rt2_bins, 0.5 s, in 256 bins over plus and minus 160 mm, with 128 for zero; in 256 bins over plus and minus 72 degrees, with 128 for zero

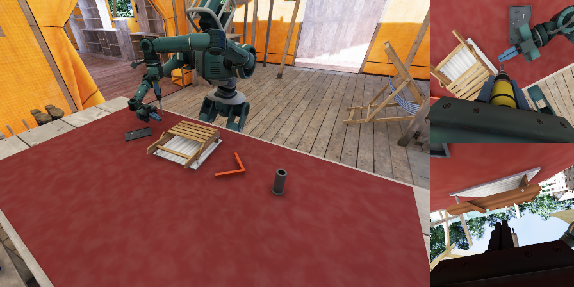R 492 -67 109, 0 99 -17, -100 0 0, 2. L 471 -55 264, 0 0 -100, -70 -71 0, 34. Base. Camera 1087 734 598, -67 -48 -57, -57 82 -2

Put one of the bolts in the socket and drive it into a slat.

0 128 128 128 128 128 128 246 144 129 125 128 127 132 255 128 128 128
